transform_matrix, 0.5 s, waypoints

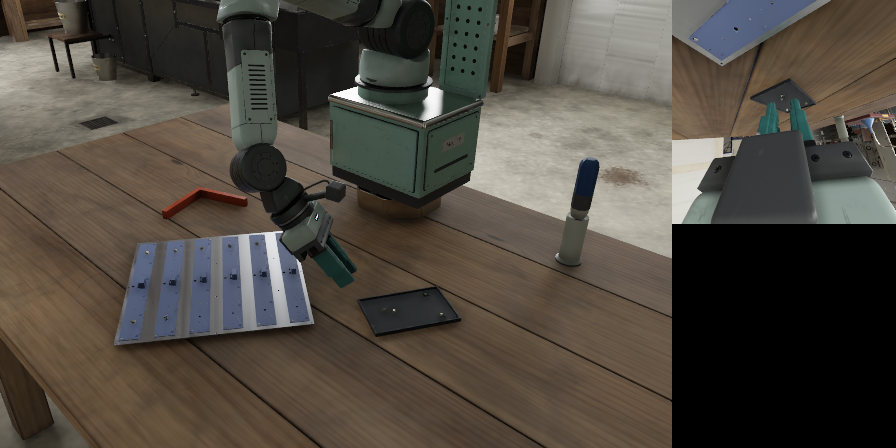R 380 191 67, -35 50 -79, -82 -58 0, 20. Camera 975 748 609, -63 -61 -48, -70 72 0
matrix: 0.457 -0.816 -0.353 0.380 -0.647 -0.577 0.498 0.191 -0.610 0.000 -0.792 0.067; gripper: 0.020

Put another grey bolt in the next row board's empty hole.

matrix: 0.463 -0.580 -0.671 0.273 -0.327 -0.815 0.479 0.267 -0.824 -0.003 -0.566 0.057
